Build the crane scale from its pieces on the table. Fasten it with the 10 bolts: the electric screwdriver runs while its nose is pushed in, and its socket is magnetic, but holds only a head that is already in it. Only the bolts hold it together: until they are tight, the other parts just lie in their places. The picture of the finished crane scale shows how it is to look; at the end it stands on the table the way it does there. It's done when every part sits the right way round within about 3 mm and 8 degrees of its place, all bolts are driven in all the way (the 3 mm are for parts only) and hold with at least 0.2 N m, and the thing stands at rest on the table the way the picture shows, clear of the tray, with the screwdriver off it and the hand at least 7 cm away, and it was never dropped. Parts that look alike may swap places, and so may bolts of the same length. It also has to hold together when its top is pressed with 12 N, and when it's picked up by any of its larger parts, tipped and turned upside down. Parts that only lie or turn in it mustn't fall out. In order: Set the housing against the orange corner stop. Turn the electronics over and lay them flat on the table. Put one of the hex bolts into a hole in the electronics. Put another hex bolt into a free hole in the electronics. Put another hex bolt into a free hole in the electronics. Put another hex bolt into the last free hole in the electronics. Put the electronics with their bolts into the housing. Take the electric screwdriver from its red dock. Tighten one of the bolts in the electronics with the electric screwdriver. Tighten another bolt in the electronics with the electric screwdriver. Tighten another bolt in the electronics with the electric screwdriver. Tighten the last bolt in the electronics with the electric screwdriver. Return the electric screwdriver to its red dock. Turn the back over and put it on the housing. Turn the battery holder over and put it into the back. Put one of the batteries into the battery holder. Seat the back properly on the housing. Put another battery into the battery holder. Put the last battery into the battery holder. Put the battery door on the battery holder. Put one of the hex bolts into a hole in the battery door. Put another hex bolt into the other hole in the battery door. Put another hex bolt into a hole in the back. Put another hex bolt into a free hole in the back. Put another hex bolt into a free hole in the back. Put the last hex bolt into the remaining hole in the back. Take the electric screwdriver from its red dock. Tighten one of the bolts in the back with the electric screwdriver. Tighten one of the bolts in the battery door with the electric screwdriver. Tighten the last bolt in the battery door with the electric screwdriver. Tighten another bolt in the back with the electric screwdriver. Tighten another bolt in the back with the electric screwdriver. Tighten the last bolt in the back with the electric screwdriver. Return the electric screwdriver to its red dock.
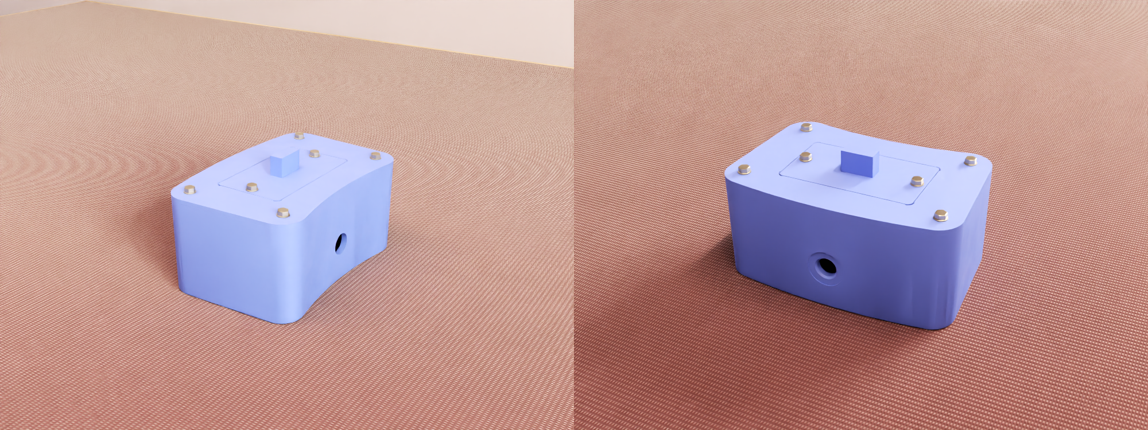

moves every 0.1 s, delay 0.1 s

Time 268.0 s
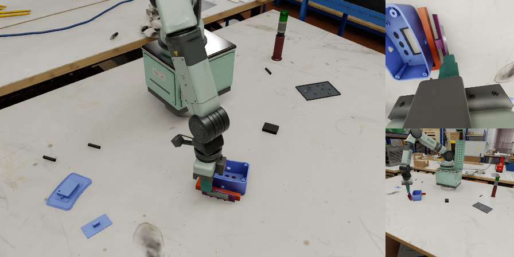C540 R505689412500600500469500405000e482560445

R499505496
R499504497e494506497
R499503497
R498501496
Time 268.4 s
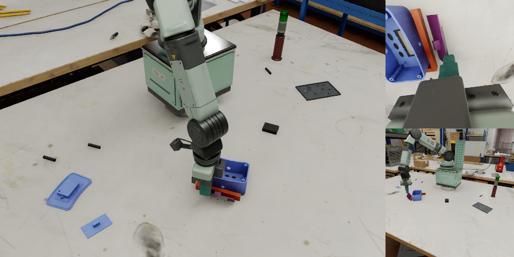C540 R504690409500600500469500405000e481561444

R498498495
R498495494
R499491495
R499488496
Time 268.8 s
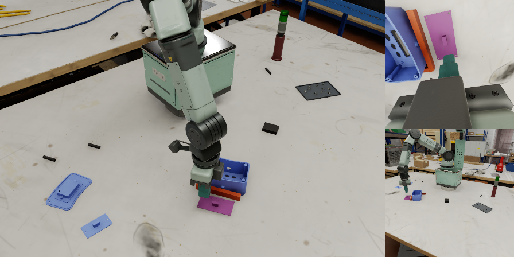C540 R503690407500600500469500405000e479562444

R499485497
R499485499
R499490500
hold
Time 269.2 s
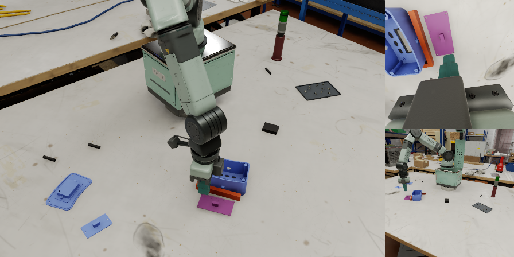C540 R503684406500600500469500405000e477559446

hold
hold
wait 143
R502497499
R504493499
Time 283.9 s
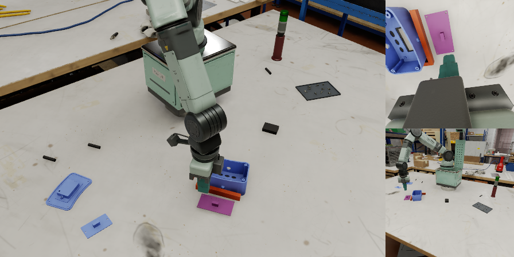C540 R503683406500600500469500405000e477558447

R512491498
R522493497500500500522
R527504497
R526520497
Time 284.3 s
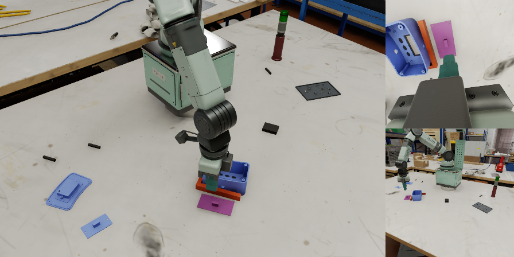C540 R509680405500600500469500405003e480557447

R519528498
R510525498
R504519499
R502514500
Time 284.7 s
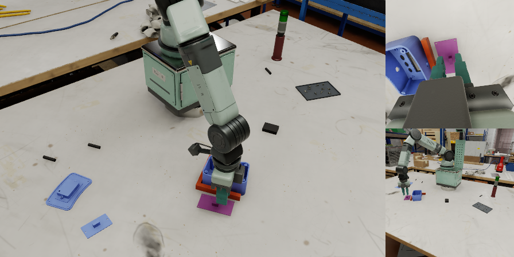C540 R516690404500600500469500405022e487565442

R500509501
hold
hold
R500500500500501500500
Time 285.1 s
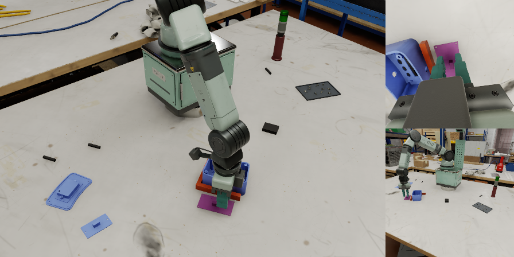C540 R516693405500600500469500405022e488567441

hold
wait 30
R499500500
R493502502
R486504505
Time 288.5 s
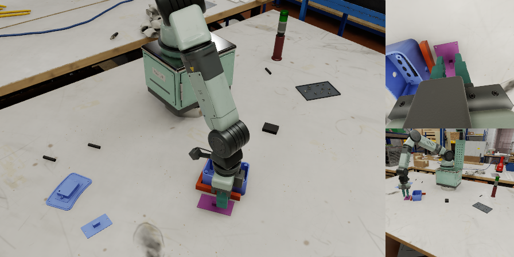C540 R516693405500600500469500405022e488567441

R486506505
R491506503
R496506501
R498506501
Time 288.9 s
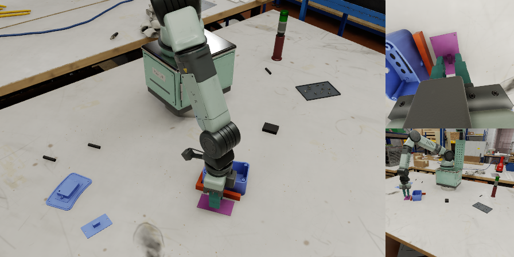C540 R511696406500600500469500405022e486567441

R500506500
R501506500
R501505500
R501504500
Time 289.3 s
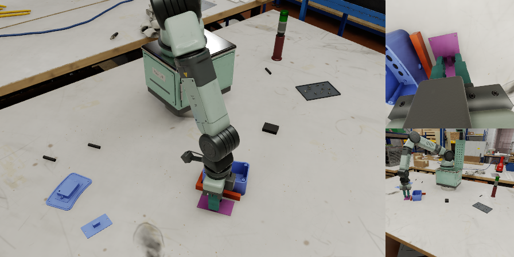C540 R511698407500600500469500405022e486569440

hold
R500501500
R500501500500500500478
hold
hold
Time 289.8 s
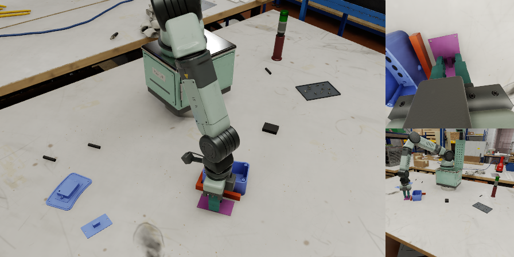C540 R511699407500600500469500405022e487570440

hold
hold
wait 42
R500499500
R499494500
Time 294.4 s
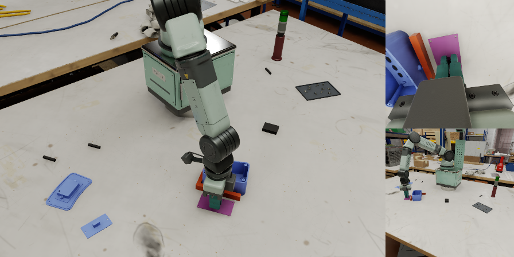C540 R511699406500600500469500405007e487570440

R500486500
R504473501500499500500
R510461504500498500500
R519456506500496500500
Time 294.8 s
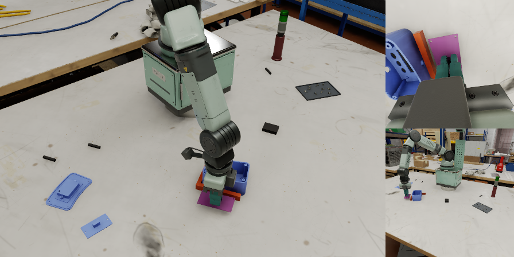C540 R512693407500600500469500405007e486565442

R529458509500494500500
R537464513500493500500e511478514
R542472518501492500500
R543480520501492500500
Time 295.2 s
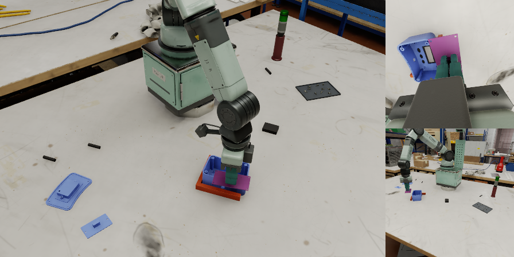C540 R523676411500600499476500403007e489553449

R546484521500491499500
R547487523500491499500
R546491525500491500500
R544494528500492500500
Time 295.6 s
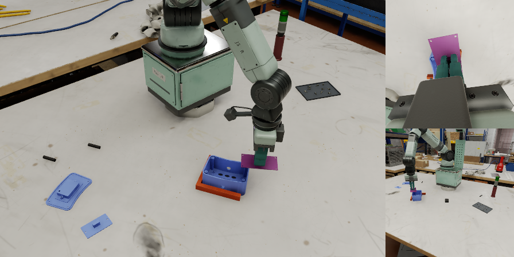C540 R542668420501600500489500401007e498549453

R543496531500492500500
R539498533500492500500
R537499535500491500500
R537500538500491500500
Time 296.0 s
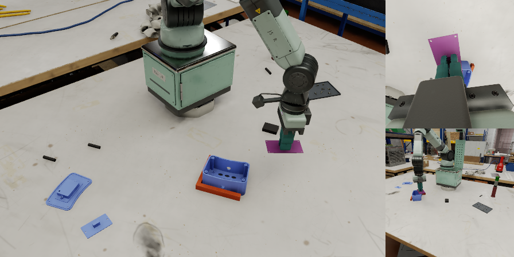C540 R560666432500600500501500400007e511548457

R537501540500492500500e526502510
R534504541500492500500
R532508542501491500500
R529511542501491499500
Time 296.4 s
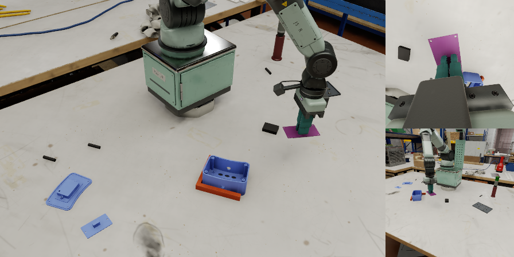C540 R576667449500600500514500401007e522548462

R527514543500492499500
R523518543500492500500
R521523544500491500500
R517529539500492499500
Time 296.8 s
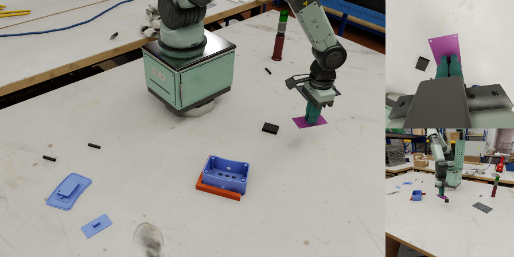C540 R587673468500600500527500404007e535551468

R514535535500493500500
R510538526500495500500
R506536516500497500500
R503530507
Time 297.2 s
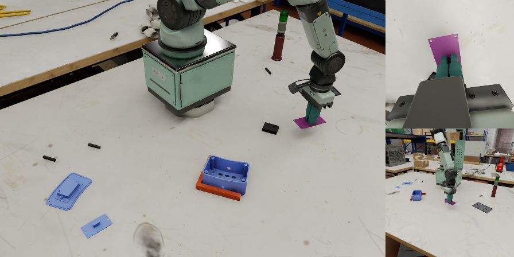C540 R593687482500600500536500407007e549560475

R502523501500499499500
R501514499
R500510499499500500515
R501505500
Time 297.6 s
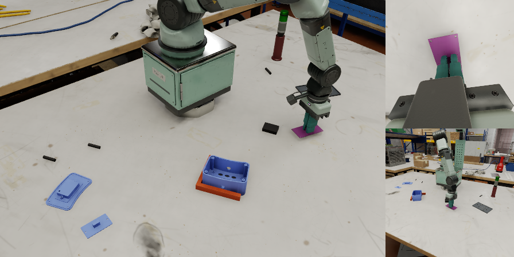C540 R594698484501600500538500407007e555568476

R500502500
hold
hold
hold
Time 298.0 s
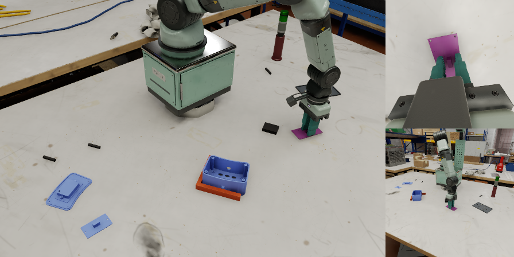C540 R594699484501600500538499407022e556568477

hold
hold
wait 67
R500499500
R499494500
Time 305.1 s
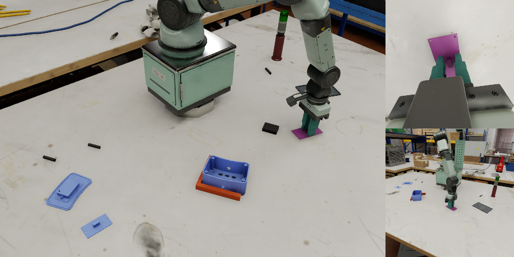C540 R594699484501600500538499407022e556568477

R499487500
R501475503500503500500e488484497
R504466507500507500500
R506467512500512500500
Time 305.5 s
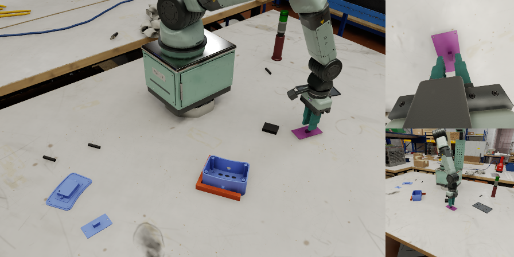C540 R594691485501600499535499406022e553564476

R507473518501516500489
R508480524501518501500
R510483527500519501500
R512485528500519500500
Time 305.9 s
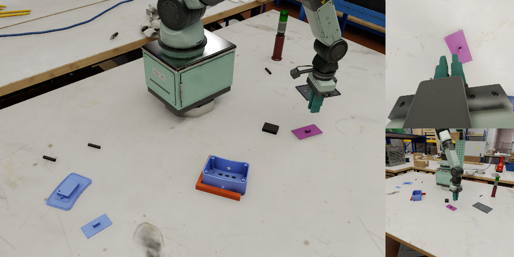C540 R598680493500600500512500401011e551556482

R512488530500519500500
R511491530500518500500
R511494531500518500500
R512495532500518500500
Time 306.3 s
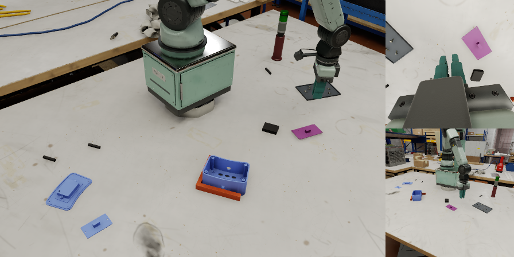C540 R603676505500600500484500401011e554552493

R513496533500518500500
R513496532500519500500
R513497532501519500500
R512499531501518500500
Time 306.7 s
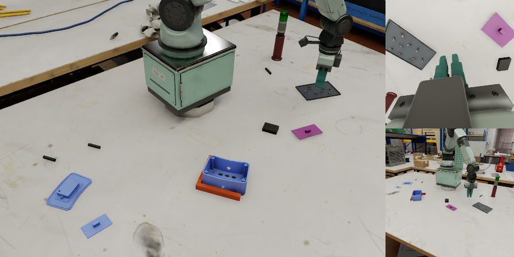C540 R608674519500600500458500409011e558552504

R512500532500518500500
R512500532500518500500
R512500532500518499500
R513502531500516499500
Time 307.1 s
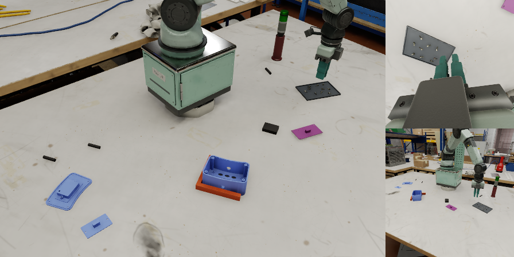C540 R613674533500600500435500424011e562553515

R513503529500513500500
R511503522500508500500
R508504516500504500500
R504503508
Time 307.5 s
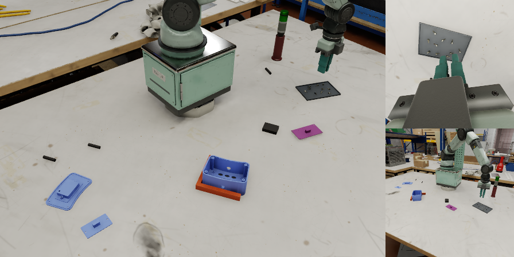C540 R618675544500600500423500436011e565557524

hold
hold
hold
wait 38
R500499498
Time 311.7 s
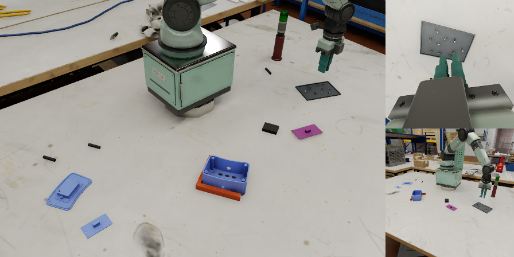C540 R619675545500600500423500436011e566558526

R500498494500501500500
R499501490500504500500
R499512485500508500500
R499524484500512500500
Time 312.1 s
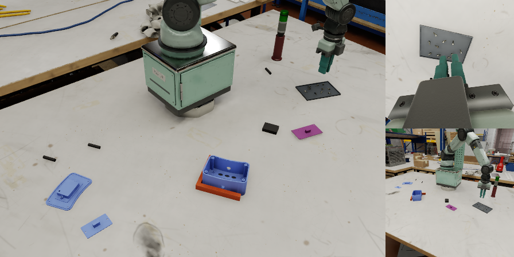C540 R619676542500600500421500439011e565558525

R500535489500515500500
R501536496501515499500
R500533499500513500500
R500523500500509500500
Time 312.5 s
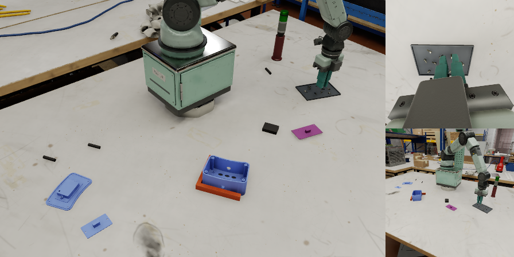C540 R619690538500600500410500457011e570565525

R500517500500505500500e505512500
R499511499
R499505500
hold
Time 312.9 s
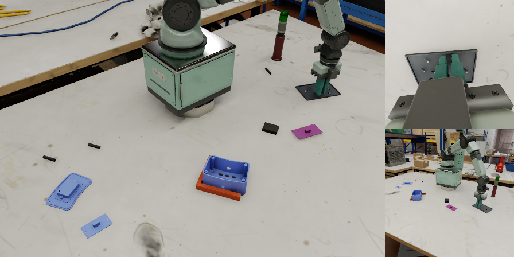C540 R618696538500600500407500463011e572571526

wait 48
R500500501
R496501509
R493502516500501499500
R492503516
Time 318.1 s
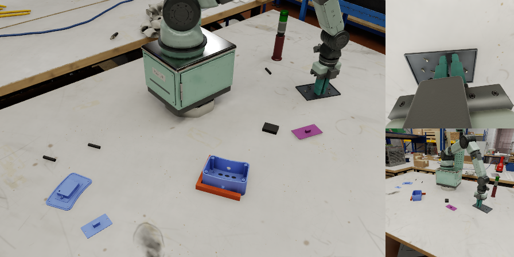C540 R618697540500600500407500463011e572571527

R494505512500501500500
R497506507
R499506502
R500505500
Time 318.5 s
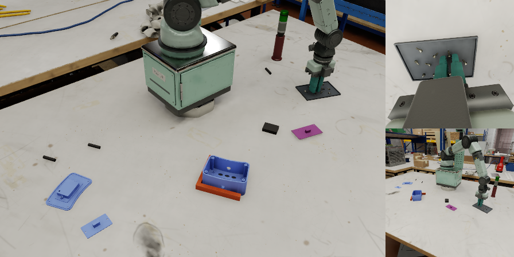C540 R615698545500600500407500464011e572572531

R500503500
R500501500
R500500500500500500496
hold
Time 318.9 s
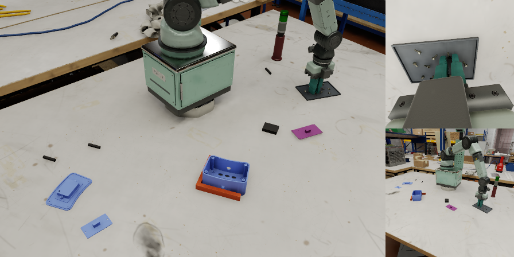C540 R615700545500600500407500464011e573573531

R500500500500500500496
R500500500500500500497
hold
hold
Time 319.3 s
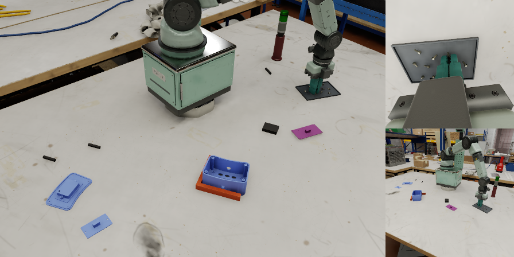C540 R615700545500600500407500464006e573573531

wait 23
R500496500
R499490499
R493486490502501501500
R484487479506501502500
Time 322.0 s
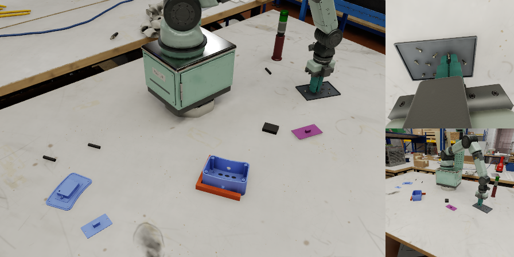C540 R615697544500600500407500464006e572571531

R480489472511503504500
R480492473515504506500
R480494473517504506500
R479496472517504506500
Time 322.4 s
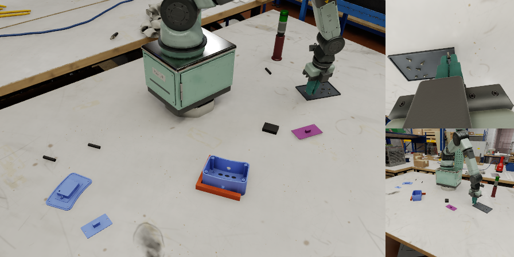C540 R607693534495598517405500468006e569566512

R478496471518504506500
R480496473518504505500e476518432
R480497473517505505500
R480498473518505505500
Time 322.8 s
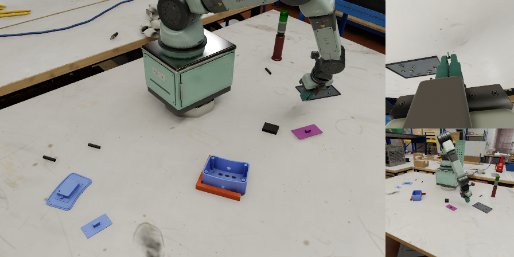C540 R598691522489590542403500474006e561571483

R481497473518504504500
R484497472518504504500
R487497470518504504500
R489497469518504503500
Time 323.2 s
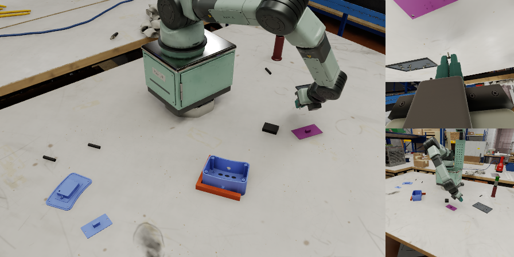C540 R590690510488575565402500481006e549581461

R492497469517505503500
R494498467518505503500
R496498468518504503500e480539482
R496498467518504503500
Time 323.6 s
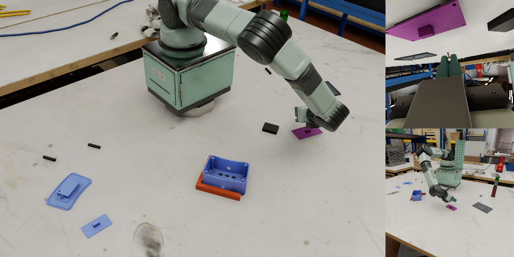C540 R587688496490555583401501488006e538594449

R498501466517504502500
R499504466514503501500
R499507471510502501500
R499509480506501501500
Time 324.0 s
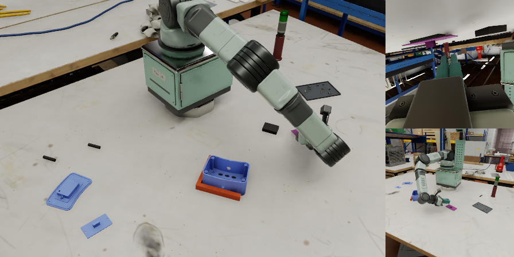C540 R586689481494535593400501493006e533612445

R499510489
R499510496
hold
R500503500
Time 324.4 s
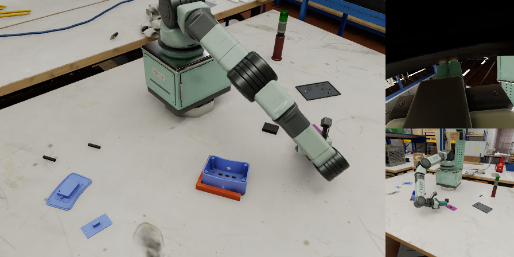C540 R586693477494531595400500494006e533620446

R500501500
hold
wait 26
R500501500
R500504500
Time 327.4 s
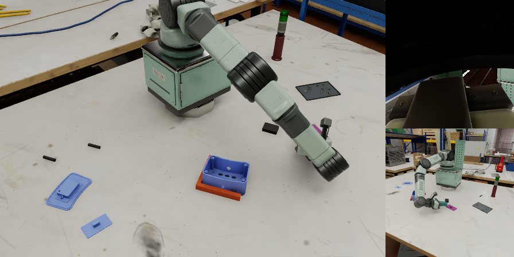C540 R586693477494532595400500494006e534621446

R500505500
R500505500
R500503500
R500502500
